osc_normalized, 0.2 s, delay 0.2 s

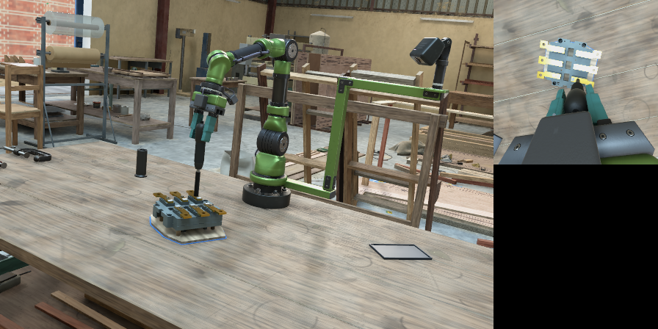R 350 -47 261, 25 -2 -97, -6 -100 0, 35. Camera 1481 820 532, -83 -51 -23, -54 83 10

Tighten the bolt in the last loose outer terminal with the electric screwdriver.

[-0.004, -0.003, 0.045, 0.000, 0.000, 0.000, 1.00]
